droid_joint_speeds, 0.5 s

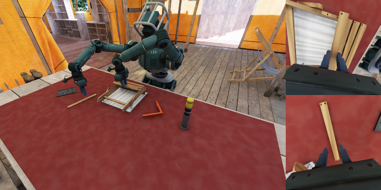R joints 110 29 -127 61 -61 76 33, 594 -270 64, -1 0 -100, -18 -98 0, 36. L joints 130 0 -128 89 -31 68 -27, 391 -29 111, -21 -3 -98, -97 -10 21, 21. Torso joints 235. Base. Camera 996 571 598, -67 -48 -57, -57 82 -2

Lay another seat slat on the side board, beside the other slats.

[0.00, 0.00, 0.00, 0.00, 0.00, 0.00, 0.00, 0.67, -0.03, -0.01, -0.04, 0.03, -0.04, -0.06, 0.02, 0.87, 0.000, 0.000, 0.000, 0.000]
